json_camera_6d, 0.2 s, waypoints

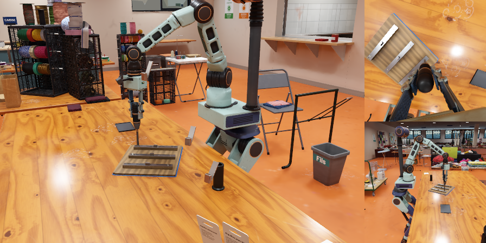R -215 -37 1508, 0 95 31, -82 -18 55, 35. Base. Camera 620, -2 -95 -31
{"arm": {"position": [-0.215, -0.037, 1.508], "rotation": [-0.577, 0.257, -0.775, -0.817, -0.181, 0.547], "gripper": 0.035}, "base": [0.000, 0.000, 0.000]}

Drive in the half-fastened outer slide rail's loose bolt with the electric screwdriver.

{"arm": {"position": [-0.215, -0.034, 1.508], "rotation": [-0.576, 0.257, -0.776, -0.817, -0.181, 0.547], "gripper": 0.025}, "base": [0.000, 0.000, 0.000]}
